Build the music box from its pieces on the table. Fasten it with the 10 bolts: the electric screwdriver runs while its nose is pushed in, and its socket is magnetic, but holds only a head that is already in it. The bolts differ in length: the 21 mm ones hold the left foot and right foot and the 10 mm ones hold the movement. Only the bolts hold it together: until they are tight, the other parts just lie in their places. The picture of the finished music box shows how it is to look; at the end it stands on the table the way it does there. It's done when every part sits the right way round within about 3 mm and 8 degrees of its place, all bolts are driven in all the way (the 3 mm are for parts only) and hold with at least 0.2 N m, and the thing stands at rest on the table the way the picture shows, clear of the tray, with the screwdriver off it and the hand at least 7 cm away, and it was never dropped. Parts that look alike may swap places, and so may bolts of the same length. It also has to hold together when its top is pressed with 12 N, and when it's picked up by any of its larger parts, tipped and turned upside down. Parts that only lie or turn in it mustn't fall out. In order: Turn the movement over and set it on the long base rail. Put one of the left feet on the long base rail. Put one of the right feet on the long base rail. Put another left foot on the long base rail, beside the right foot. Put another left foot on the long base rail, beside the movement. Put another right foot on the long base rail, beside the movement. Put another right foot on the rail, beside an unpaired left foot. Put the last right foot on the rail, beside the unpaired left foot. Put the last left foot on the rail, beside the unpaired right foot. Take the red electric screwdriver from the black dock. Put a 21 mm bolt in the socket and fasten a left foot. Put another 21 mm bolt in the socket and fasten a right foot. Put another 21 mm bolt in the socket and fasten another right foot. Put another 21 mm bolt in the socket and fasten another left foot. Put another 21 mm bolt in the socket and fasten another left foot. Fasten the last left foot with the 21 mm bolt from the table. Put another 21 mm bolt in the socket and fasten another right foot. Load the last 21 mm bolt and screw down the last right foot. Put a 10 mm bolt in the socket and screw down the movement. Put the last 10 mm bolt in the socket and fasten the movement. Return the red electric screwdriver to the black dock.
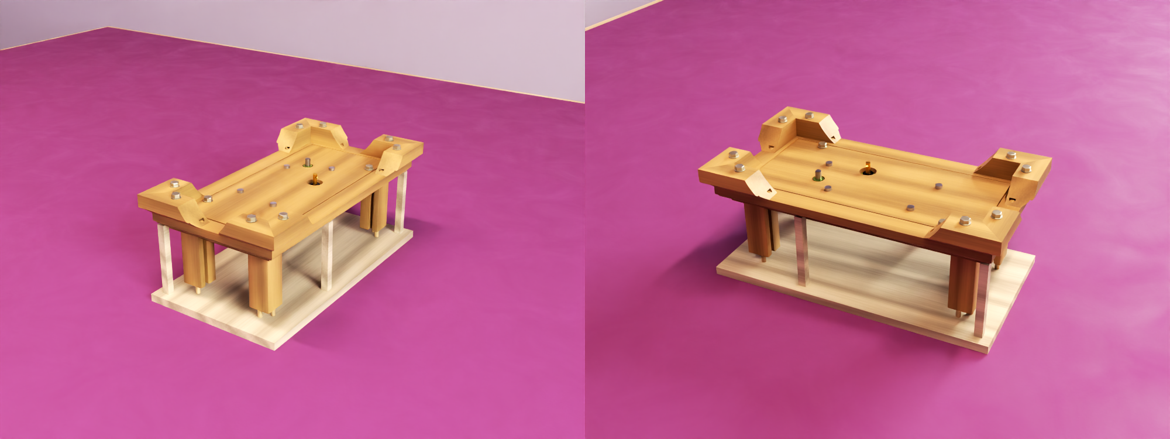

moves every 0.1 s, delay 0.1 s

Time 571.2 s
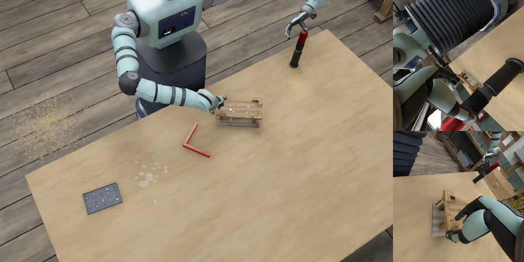C559 R526846484499600499570502571015t512520605i513559605m505536562e442780470 L628835585504536407598482497071t513503604i517419606m504419605e594769641

L501505480499500501500t500490501i500505501m500504500
L500506478t501481501i499512501m500507500
L499506478t501471498i499519500m500511500
L499506479t501478497
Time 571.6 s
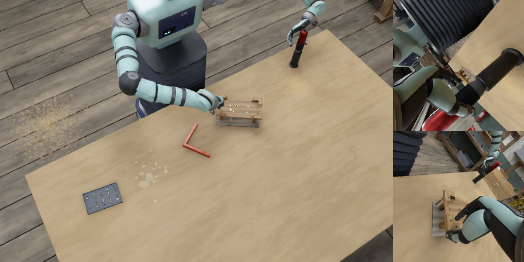C559 R526846484499600499570502571015t512520605i513559605m505536562e442780470 L629838576503535406599484497051t513490606i517428607m504424605e596773638

L499506481t500510499i501496499m500501500
L498504484t500519499i501487499m500495500
L498502488t500520499
L499501493t500508499
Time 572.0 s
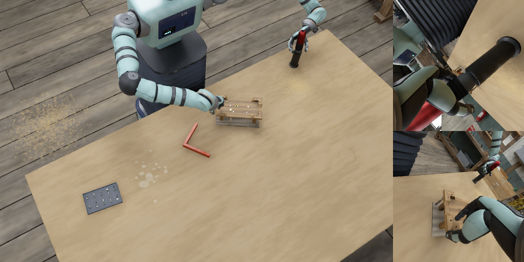C559 R526846484499600499570502571015t512520605i513559605m505536562e442780470 L629841568503535406599483497055t513494605i518427606m504427605e598777635

Lt500501500
Lt500498500
Lt500495500i500504500m500503500
Lt500493500i500506500m500505500
Lt500493500i500506500m500505500
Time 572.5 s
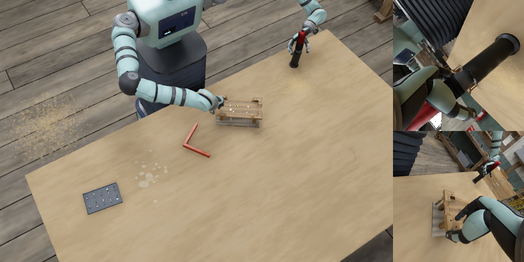C559 R526846484499600499570502571015t512520605i513559605m505536562e442780470 L629841567503535406599483498059t513497604i518425605m504425605e598778634

Lt500494500i500506500m500505500
Lt500494500i500506500m500505500
Li500505500m500505500
Lt500496500i500505500m500505500
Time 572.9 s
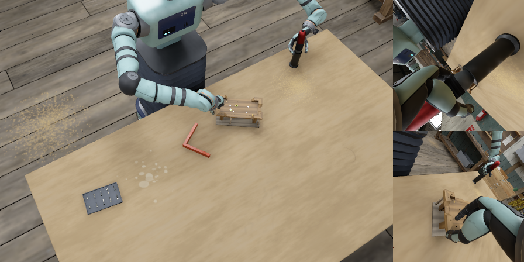C559 R526846484499600499571502571015t512520605i513559605m505536562e442780470 L629841567504535406599483498044t513489604i518433605m504432605e598778634

Lt500496500i500505500m500505500
Li500505500m500505500
Lt500497500i500504500m500505500
Lt500497500i500504500m500505500
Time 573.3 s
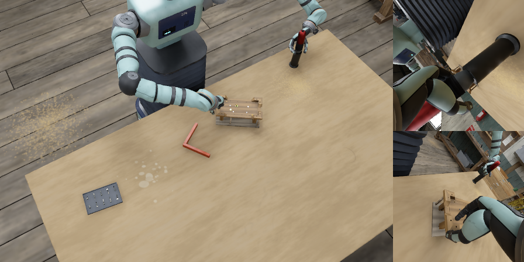C559 R526846484499600499570502571015t512520605i513559605m505536562e442780470 L629841567504535406599483498033t513484604i518439605m504438605e598778634

Lt500496500i500504500m500505500
Li500504500m500505500
Lt499496500i500504500m500505500
Li500504500m500505500
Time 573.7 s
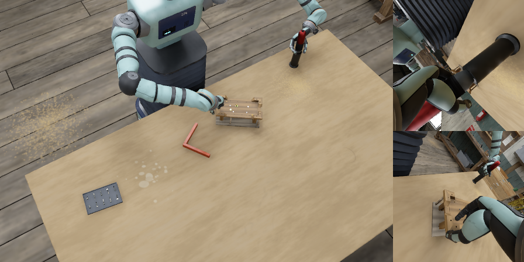C559 R526846484499600499570502571015t512520605i513559605m505536562e442780470 L629841567504535406599483498024t513481604i518444605m504444605e598778634

Lt500496500i500504500m500505500
Lt500496500i500505500m500505500
Lt500496500i500505500m500505500
Lt500499500i500505500m500505500
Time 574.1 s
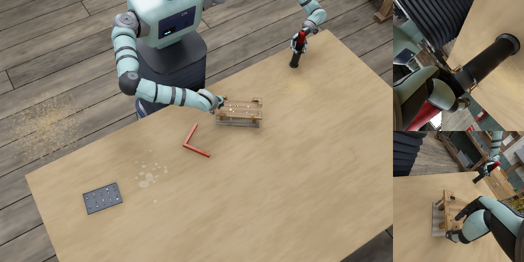C559 R526846484499600499570502571015t512520605i513559605m505536562e442780470 L629841567504535406599483498014t513477604i518449605m504450605e598778634

Lt500502500i500505500m500505500
Lt500500501i500501500
Lt501486496i499508496m500503498
Lt503472489i499516492m500506495
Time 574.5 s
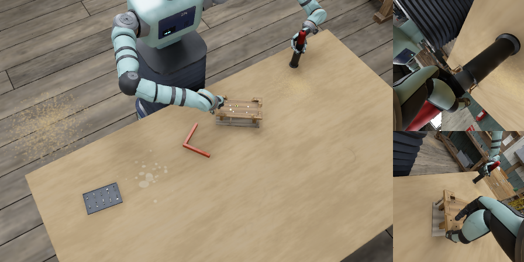C559 R526846484499600499570502571015t512520605i513559605m505536562e442780470 L629841566504535406599483498011t513478605i518453606m504456605e598778634

Lt504467483i499520489m500508494
Lt503474487i498517491
Lt502479490m501503499
Lt503480491m501501500
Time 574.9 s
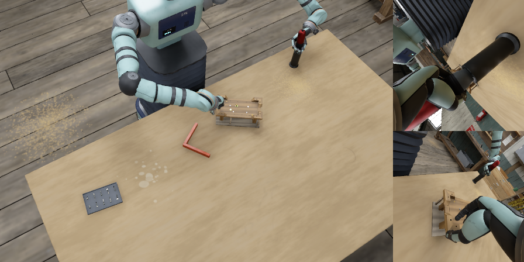C559 R526846484499600499571502571015t512520605i513559605m505536562e442780470 L629841566503535406599484497000t513465600i518458602m503463600e598778634

hold
Lt503479490
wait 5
L498494501
L498489501
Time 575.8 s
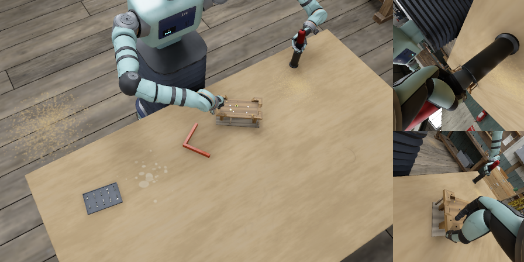C559 R526846484499600499570502571015t512520605i513559605m505536562e442780470 L629841566503535406599484497000t513466601i517458602m504463601e598778634

L498482501
L498477501t502480491
L498471501
L499466501
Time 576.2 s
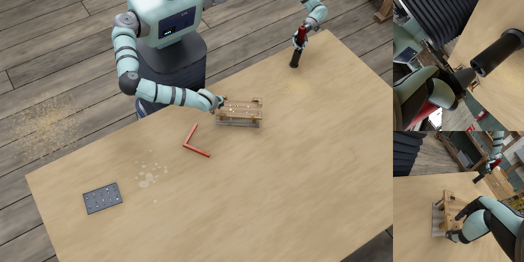C559 R526846484499600499570502571015t512520605i513559605m505536562e442780470 L629835567504535406599484498000t513466601i517458603m504463601e597774635

L500465501
L499465501
L499469501
L499475501
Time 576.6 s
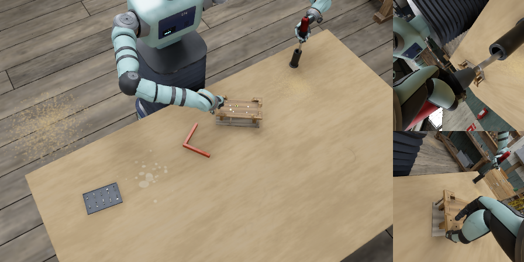C559 R526846484499600499570502571015t512520605i513559605m505536562e442780470 L629821567504535406599483498000t513466601i517458603m504463601e594767639

L498484500
hold
L498497500t502481491
hold
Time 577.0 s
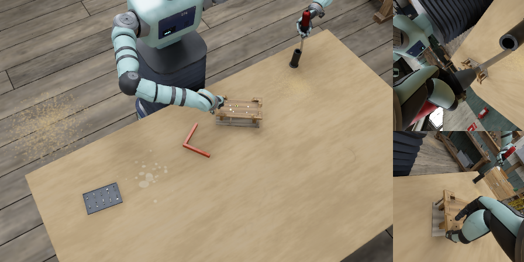C559 R526846484499600499570502571015t512520605i513559605m505536562e442780470 L629815567504534406599483498000t513466601i517458602m504463601e593765640

hold
hold
hold
hold
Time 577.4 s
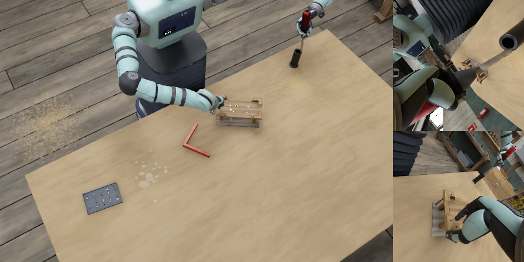C559 R526846484499600499570502571015t512520605i513559605m505536562e442780470 L630815567504534406599483498000t513465601i517458602m504463601e593765640

hold
hold
hold
Lt501481491i499516491
hold
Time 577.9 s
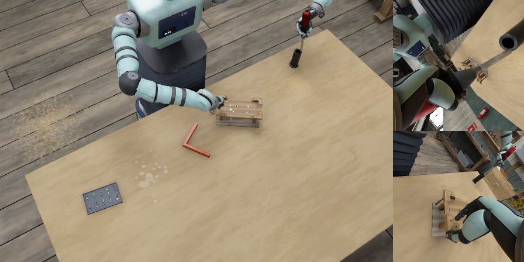C559 R526846484499600499570502571015t512520605i513559605m505536562e442780470 L630815567504534406599483498000t513465601i517458602m504463601e593765640

Li499516492
hold
hold
hold
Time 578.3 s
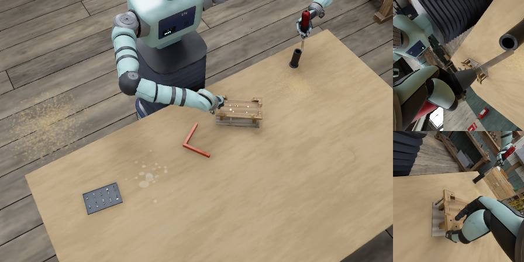C559 R526846484499600499570502571015t512520605i513559605m505536562e442780470 L629815567504534406599483498000t512465600i518458602m504462601e593765640

Lt502481492
hold
hold
hold
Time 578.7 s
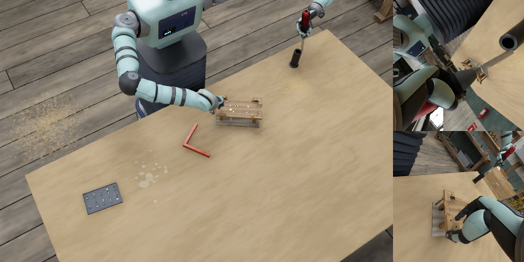C559 R526846484499600499570502571015t512520605i513559605m505536562e442780470 L629815567504534406599483498000t512466601i517458603m504462601e593765640

Lt502481491
hold
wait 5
Li499517491
hold
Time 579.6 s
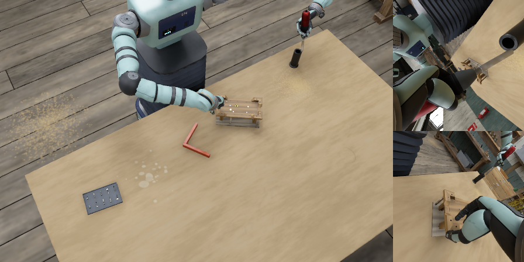C559 R526846484499600499570502571015t512520605i513559605m505536562e442780470 L630815567504534406599483498000t512465601i517458603m504462601e593765640

hold
hold
Li499517491
hold
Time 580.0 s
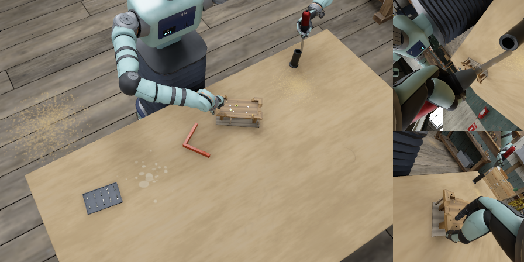C559 R526846484499600499570502571015t512520605i513559605m505536562e442780470 L630815567504534406599483498000t512465601i517458602m504462601e593765640

hold
hold
hold
hold
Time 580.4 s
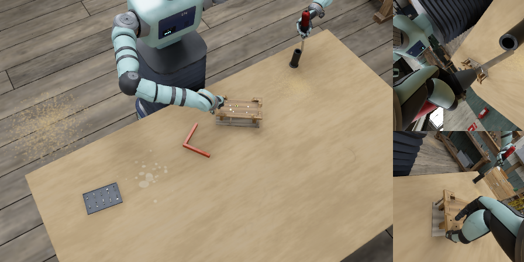C559 R526846484499600499570502571015t512520605i513559605m505536562e442780470 L630815567504534406599483498000t512465601i518458602m504462601e593765640

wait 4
Lt502482492
hold
R498495501 L498495501
R498491501 L498491501
R499488500 L498489501
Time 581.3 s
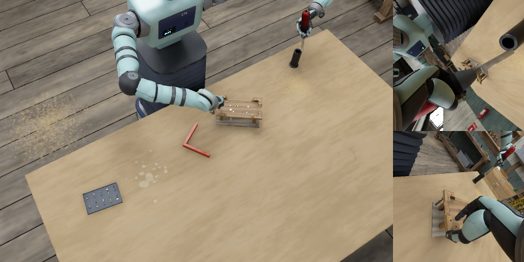C559 R526845484499600499570502571015t512520605i513559605m505536562e441780470 L630815567504534406599483498000t512465601i518458602m504462601e593765640

R499487500 L498489500
R499490501 L498491500
hold
R498498500
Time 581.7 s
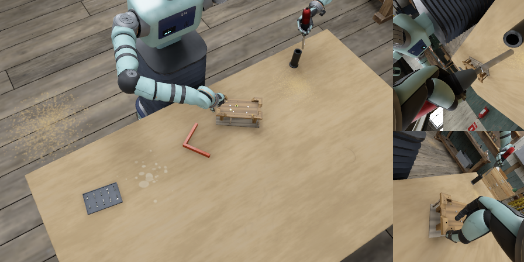C559 R526841484499600499571502571015t512520605i513559605m505536562e441777470 L629811567504534406599483498000t512465601i518458602m504462601e592763640

hold
hold
B500499500
B500494500
B500484500
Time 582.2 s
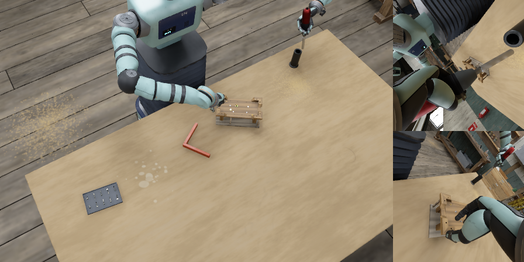C559 R526841484499600499571502571015t512520605i513559605m505536562e441777470 L629811567504534406599483498000t512465601i518458602m504462601e592763640

B500473499
B500464499
B500455499
B500447499
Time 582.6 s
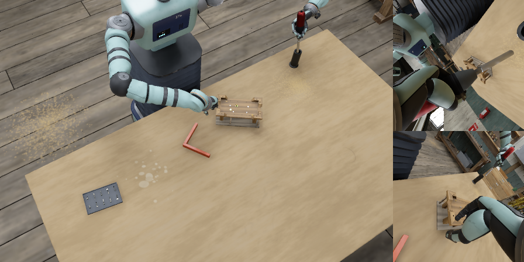C559 R516841479499600499571502571015t512520605i513559605m505536562e431777464 L620812561503534406599484497000t512465601i518458602m504462601e583763634

B499441499
B499437499
B500435499
B500434498
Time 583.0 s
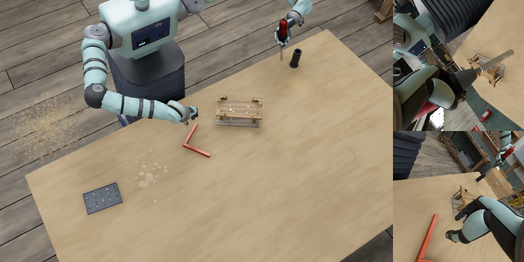C559 R494841465499600499571502571015t512520605i513559605m505536562e409777451 L598811547503534406599483497000t512465601i518458602m504462601e561763621

B500435498
B500438499
B500443499
B500450499
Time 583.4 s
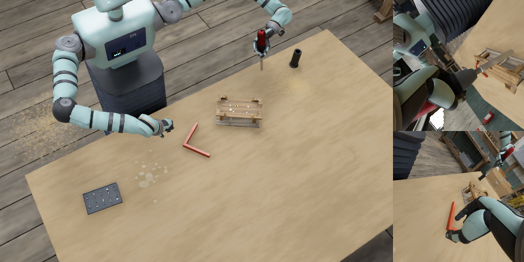C559 R469841450499600499571502570015t512520605i513559605m505536562e384777437 L573811531503534406599483497000t512465601i518458602m504462601e537764605

B500457499
B500466499
B500476500
B500487500
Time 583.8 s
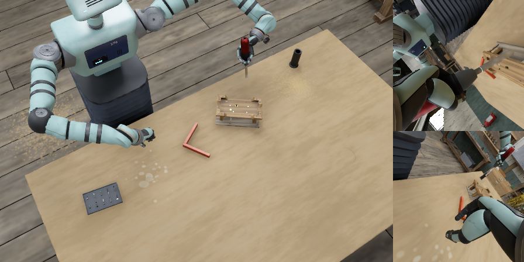C559 R452841440499600499571501570015t512520605i513559605m505536562e368777427 L556811521503534406598483496000t512465601i518458602m504462601e521764595

hold
hold
hold
hold
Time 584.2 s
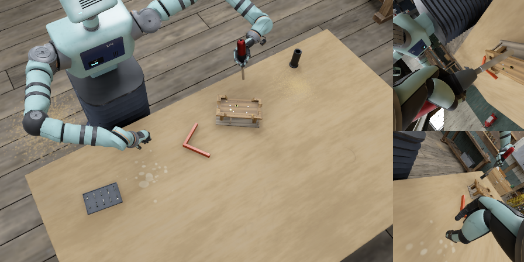C559 R449841438499600499571502570015t512520605i513559605m505536562e365777425 L554811519502534406599483496000t512465601i518458602m504462601e518764593

hold
hold
hold
hold
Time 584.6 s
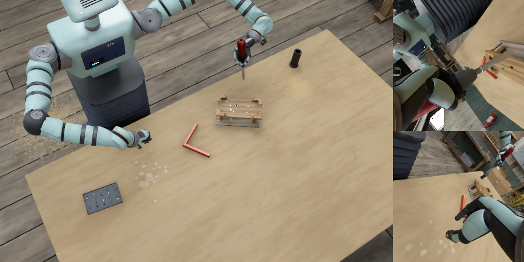C559 R449841438499600499571502570015t512520605i513559605m505536562e364777425 L554811519502534406599483496000t512465601i518458602m504462601e518763593

hold
hold
hold
hold
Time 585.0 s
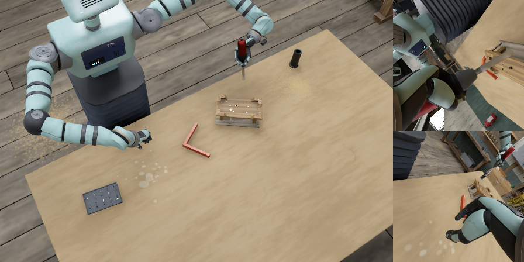C559 R450841438499600499571502570015t512520605i513559605m505536562e365777425 L554811519502534406599483496000t512465601i518458602m504462601e518763593

hold
hold
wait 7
Li498517490
hold
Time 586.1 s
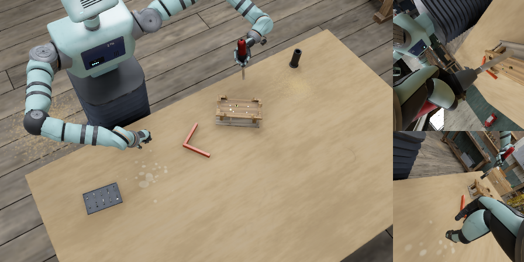C559 R449841438499600499571502570015t512520605i513559605m505536562e365777425 L554811519502534406599483496000t512465601i518458602m504462601e518763593

Li498517491
Lt503482492
hold
hold
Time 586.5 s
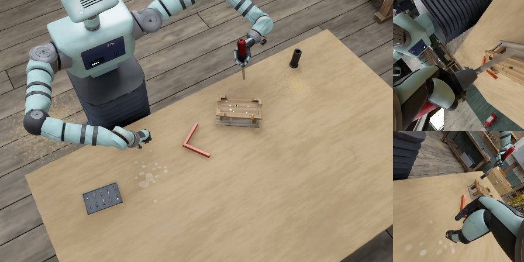C559 R449841438499600499571502570015t512520605i513559605m505536562e365777425 L554811519502534406599483496000t512465601i518459602m504462601e518763593

hold
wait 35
Li498518490
hold
hold
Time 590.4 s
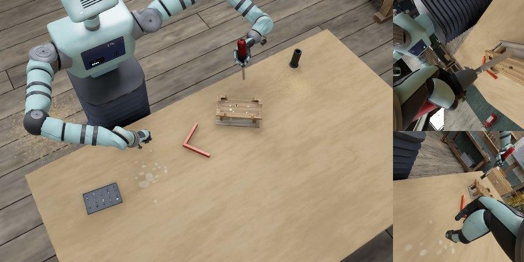C559 R449841438499600499571502570015t512520605i513559605m505536562e365777425 L554811519502534406599483496000t513465601i518458602m504462601e518763593

hold
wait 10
Rt500498500i500504501
Rt500490501i499512502
Rt500479501i500522501
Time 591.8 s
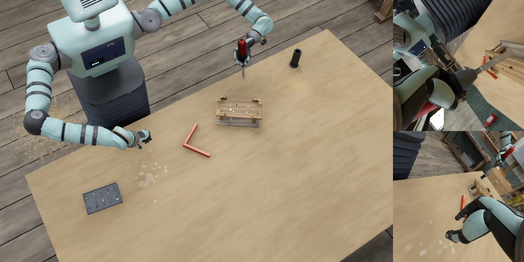C559 R449841438499600499571502570018t512519605i513561605m505536562e365777425 L554811519502534406599483496000t513465601i518459602m504462601e518763593

Rt500474498i500524498
Rt501480497i501518497
hold
hold
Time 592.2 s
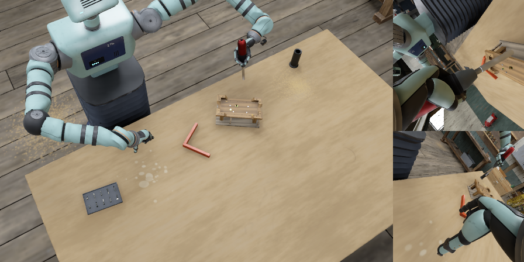C559 R449841438499600499571502570057t513493604i513588604m505536562e365777425 L554811519502534406599483496000t513465601i518459602m504462601e518763593

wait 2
Rt500508500i500495501
Rt500512497i500490500
Rt500514491i500488495
Rt500513487i500487487
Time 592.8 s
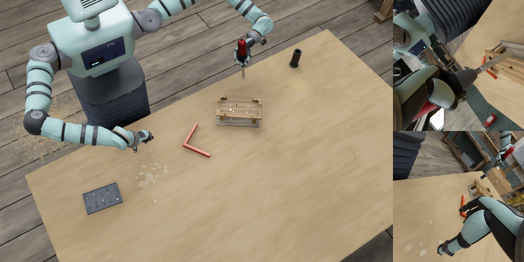C559 R449841438499600499571502570050t513497603i513583605m505536562e365777425 L554811519502534406599483496000t513465601i518459602m504462601e518763593

Rt500511490i500490488
Rt500510494i500491492
Rt501510498i501490498
Rt501512499i501490499
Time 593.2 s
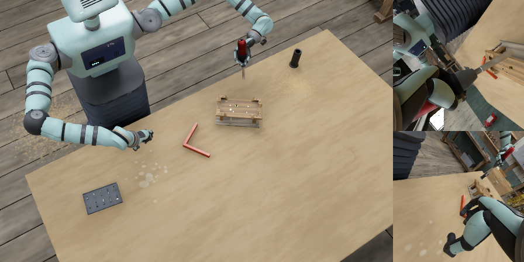C559 R449841438499600499571502570027t514513591i513568592m505536562e365777425 L554811519502534406599483496000t513465601i518459602m504462601e518763593

Ri502488500
Ri500495500
Rt500503500i500495500
Rt500499500i500498499
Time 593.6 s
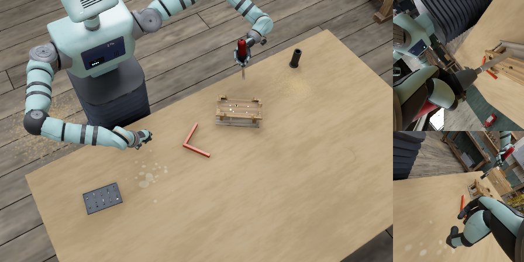C559 R449841438499600499571502570009t514524590i515555592m505536562e365777425 L554811519502534406599483496000t513465601i518459602m504462601e518763593

Rt500500498i502492497m500500498
Rt501509495i503485493m500500497
Rt502516492i504482490
Rt501513494i501489494m500500497 Lt502483493
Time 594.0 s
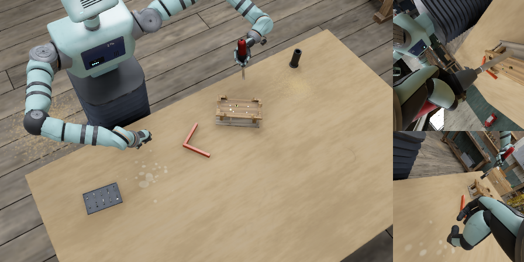C559 R449841438499600499571502570003t515527589i517547589m505537561e365777425 L554811519502534406599483496000t513465601i518459602m504462601e518763593

Rt499495504i498511506m500500503
Rm500500502
Rm500500503 Lt503482492
Lt503481492
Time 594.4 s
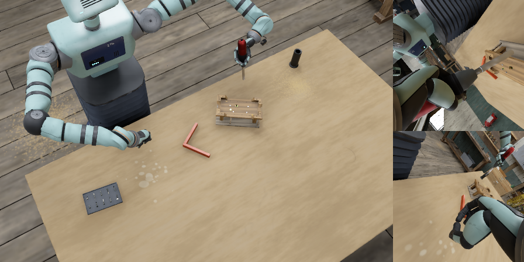C559 R449841438499600499571502570000t515530589i516549590m505536561e365777425 L554811519502534406599483496000t512466601i518459602m504463601e518763593

Ri499501500
hold
hold
R494501495500501500500
R488504487501502501500
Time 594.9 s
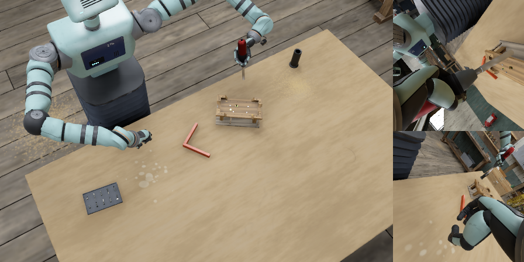C559 R449841438499600499571502570005t514527591i515552592m505536562e365777425 L554811519502534406599483496000t512466601i518459602m504463601e518763593

R480507477502503501500
R473510468503505501500
R469510463503507502500
R467508462503507503500
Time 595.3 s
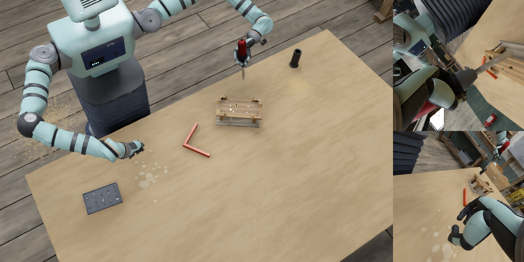C559 R440845426497600503576501565005t514527591i515552592m505536562e358780424 L554811519502534406599483496000t512466601i518459602m504463601e518763593

R466507461504507503500
R466509460504508503500
R467512461504509503500
R468514462504509504500
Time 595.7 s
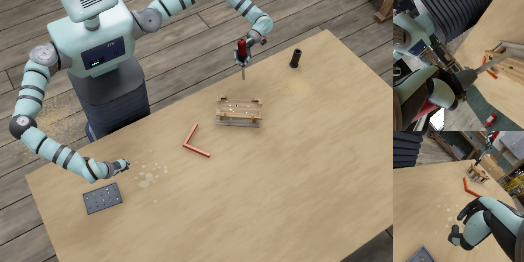C559 R425850409493599509583500556005t514527591i515552592m505536562e350783424 L554811519502534406599483496000t512466601i518459602m504463601e518763593

R473521466504509504500
R479530472504508503500
R486531483503506502500
R493525494501503502500
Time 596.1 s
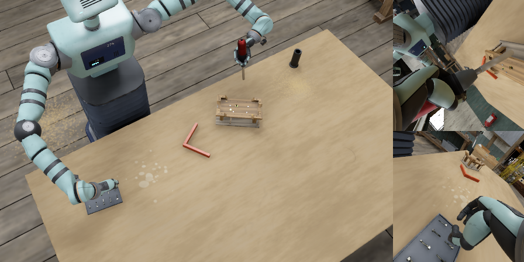C559 R414861395490598518589501545005t514527591i515552592m505536562e351791424 L554811519502534406599483497000t512466601i518459602m504463601e518764593

R497514500
R498505502
R499500502
hold
